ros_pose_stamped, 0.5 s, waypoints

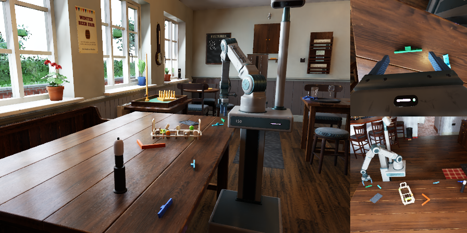R -376 -244 65, 0 0 -100, 92 40 0, 102. Base. Camera 1695 92 444, -92 -33 -19, -34 94 0
pose: {position: {x: -0.3765, y: -0.2445, z: 0.0646}, orientation: {x: 0.550, y: 0.835, z: 0.001, w: 0.001}}
gripper: {position: 0.1018}
base: {forward: 0.0000, left: 0.0000, turn_left: 0.000}

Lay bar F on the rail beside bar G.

pose: {position: {x: -0.3774, y: -0.2454, z: 0.0137}, orientation: {x: 0.549, y: 0.836, z: 0.001, w: 0.001}}
base: {forward: -0.0001, left: -0.0001, turn_left: 0.000}
